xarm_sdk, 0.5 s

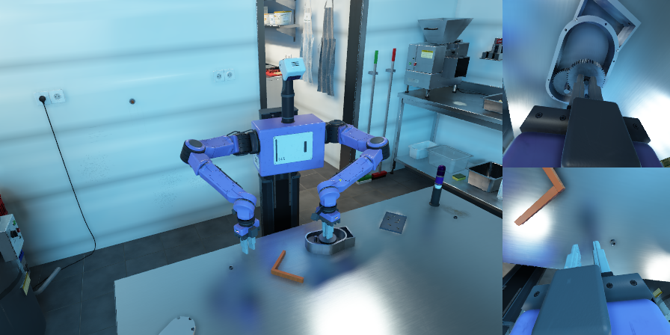R 501 -319 87, 0 1 -100, 49 -87 -1, 26. L 494 26 73, 1 3 -100, 94 33 2, 11. Base. Camera 1581 -510 964, -88 18 -43, 22 97 -5
right.set_servo_cartesian([501.5, -318.9, 86.7, -179.5, 0.0, 29.6])
right.set_gripper_position(237)
left.set_servo_cartesian([494.1, 25.8, 73.2, 178.8, -1.4, 109.3])
left.set_gripper_position(100)
base.move(0.0, 0.0, 0.0)

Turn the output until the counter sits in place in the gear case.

right.set_servo_cartesian([501.0, -319.2, 87.0, -179.5, -0.1, 29.6])
left.set_servo_cartesian([493.1, 24.8, 102.9, 179.1, -1.2, 109.5])
left.set_gripper_position(1)
